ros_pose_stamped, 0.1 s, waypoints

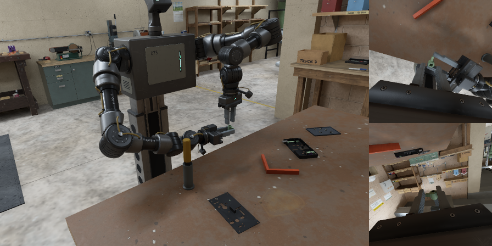R 425 129 145, 17 98 0, -98 17 -1, 29. L 418 136 190, 0 1 -100, 9 -100 -1, 27. Base. Camera 1142 -629 624, -75 53 -39, 59 80 -5
right_pose: {position: {x: 0.4246, y: 0.1285, z: 0.1452}, orientation: {x: -0.456, y: 0.541, z: 0.452, w: 0.543}}
right_gripper: {position: 0.0291}
left_pose: {position: {x: 0.4178, y: 0.1364, z: 0.1895}, orientation: {x: -0.999, y: -0.047, z: 0.000, w: 0.003}}
left_gripper: {position: 0.0270}
base: {forward: 0.0000, left: 0.0000, turn_left: 0.000}

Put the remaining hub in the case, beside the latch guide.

right_pose: {position: {x: 0.4251, y: 0.1320, z: 0.1453}, orientation: {x: -0.456, y: 0.542, z: 0.452, w: 0.543}}
right_gripper: {position: 0.0246}
left_pose: {position: {x: 0.4177, y: 0.1365, z: 0.1899}, orientation: {x: -0.999, y: -0.047, z: 0.000, w: 0.003}}
base: {forward: 0.0001, left: 0.0000, turn_left: 0.001}
